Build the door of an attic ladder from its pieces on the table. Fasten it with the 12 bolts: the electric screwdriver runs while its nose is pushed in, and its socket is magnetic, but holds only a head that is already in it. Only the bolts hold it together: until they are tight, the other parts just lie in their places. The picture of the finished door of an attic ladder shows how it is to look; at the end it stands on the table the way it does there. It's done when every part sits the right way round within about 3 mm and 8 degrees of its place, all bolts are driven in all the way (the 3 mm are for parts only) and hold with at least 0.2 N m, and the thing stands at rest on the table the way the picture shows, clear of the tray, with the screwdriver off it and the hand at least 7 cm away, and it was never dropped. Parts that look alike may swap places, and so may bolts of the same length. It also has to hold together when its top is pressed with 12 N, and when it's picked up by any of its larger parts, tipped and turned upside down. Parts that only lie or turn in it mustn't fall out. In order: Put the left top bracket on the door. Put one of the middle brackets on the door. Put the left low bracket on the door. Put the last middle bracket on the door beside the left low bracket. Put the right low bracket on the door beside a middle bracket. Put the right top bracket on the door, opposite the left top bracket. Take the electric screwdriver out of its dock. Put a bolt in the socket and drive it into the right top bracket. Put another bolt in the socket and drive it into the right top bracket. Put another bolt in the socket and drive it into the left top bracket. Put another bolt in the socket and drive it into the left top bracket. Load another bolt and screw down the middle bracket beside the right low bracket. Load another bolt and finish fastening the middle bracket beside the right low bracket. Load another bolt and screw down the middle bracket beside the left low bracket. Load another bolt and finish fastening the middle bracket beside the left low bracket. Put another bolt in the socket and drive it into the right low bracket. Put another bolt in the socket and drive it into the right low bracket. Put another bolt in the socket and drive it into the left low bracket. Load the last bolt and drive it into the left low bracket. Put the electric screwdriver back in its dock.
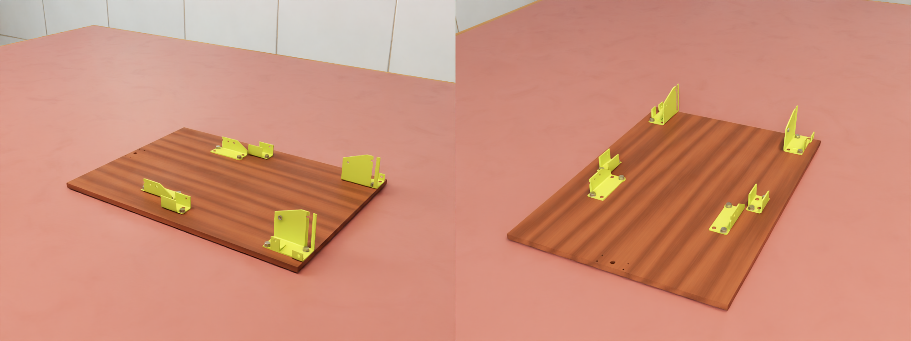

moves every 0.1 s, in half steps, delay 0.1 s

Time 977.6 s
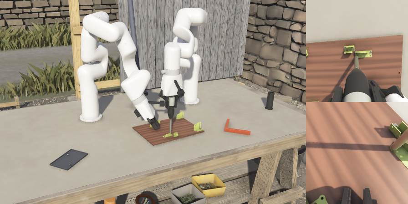C521 R510682644553584495490500400016e438551674 L528647628500600500409500459034e556554727

hold
hold
hold
hold
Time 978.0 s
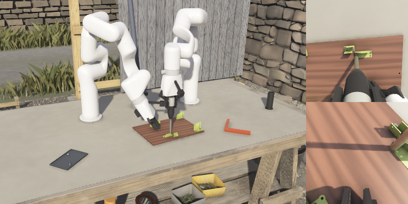C521 R510682644553585495490500400016e438551674 L528647628500600499409500459034e556554727

hold
hold
L503512504
L503514504
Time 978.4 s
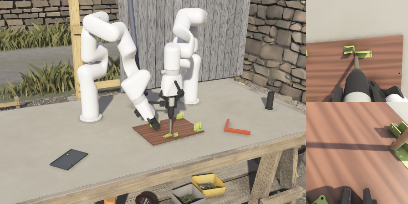C521 R510682644553585495490500400016e438551674 L528647628500600499409500459034e556554727

hold
hold
hold
L502514505
